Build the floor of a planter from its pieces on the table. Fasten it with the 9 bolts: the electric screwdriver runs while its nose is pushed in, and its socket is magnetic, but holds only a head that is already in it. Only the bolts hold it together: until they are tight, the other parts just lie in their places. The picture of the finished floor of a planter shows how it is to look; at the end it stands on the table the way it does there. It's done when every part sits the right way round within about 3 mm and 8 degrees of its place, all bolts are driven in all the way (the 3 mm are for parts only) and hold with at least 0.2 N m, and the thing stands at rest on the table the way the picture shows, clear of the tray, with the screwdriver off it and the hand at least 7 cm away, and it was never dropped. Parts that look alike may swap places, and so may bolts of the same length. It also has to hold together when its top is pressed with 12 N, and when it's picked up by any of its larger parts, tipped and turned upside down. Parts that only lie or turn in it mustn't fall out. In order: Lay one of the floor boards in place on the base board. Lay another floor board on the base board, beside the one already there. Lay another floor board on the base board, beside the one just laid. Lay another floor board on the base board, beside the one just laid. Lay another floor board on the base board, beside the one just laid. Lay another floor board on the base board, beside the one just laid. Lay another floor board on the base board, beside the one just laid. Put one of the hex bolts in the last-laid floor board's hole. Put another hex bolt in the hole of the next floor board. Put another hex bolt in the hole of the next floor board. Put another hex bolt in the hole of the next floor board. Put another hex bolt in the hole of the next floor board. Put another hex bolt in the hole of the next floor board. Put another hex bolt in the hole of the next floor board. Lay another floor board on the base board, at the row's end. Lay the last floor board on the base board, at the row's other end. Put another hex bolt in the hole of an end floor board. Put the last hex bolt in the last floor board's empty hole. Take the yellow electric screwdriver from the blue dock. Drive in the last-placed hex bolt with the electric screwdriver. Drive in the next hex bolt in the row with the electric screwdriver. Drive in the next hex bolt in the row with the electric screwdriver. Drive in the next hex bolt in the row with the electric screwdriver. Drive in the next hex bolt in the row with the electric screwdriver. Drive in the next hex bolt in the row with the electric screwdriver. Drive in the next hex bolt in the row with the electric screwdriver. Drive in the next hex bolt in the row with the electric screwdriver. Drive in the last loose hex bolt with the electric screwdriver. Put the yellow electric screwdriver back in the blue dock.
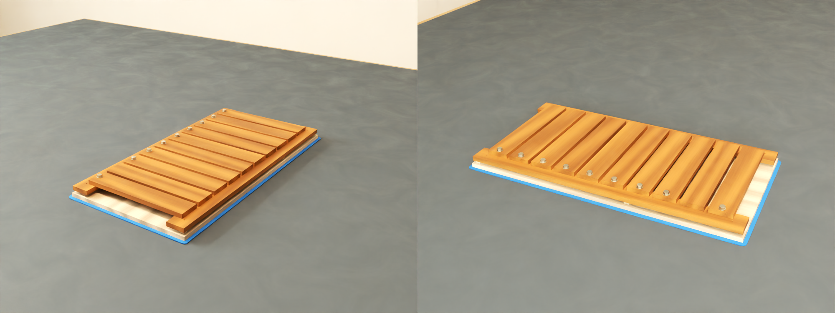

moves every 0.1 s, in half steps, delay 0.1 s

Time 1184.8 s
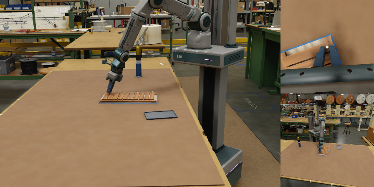C517 R452632702465593510533502594012e518502699

hold
hold
hold
hold
hold
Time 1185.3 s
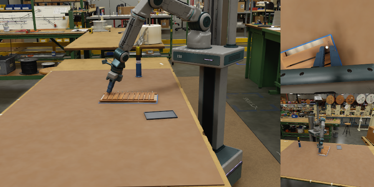C517 R452632702465593510533502594012e518502699

hold
hold
hold
hold
hold
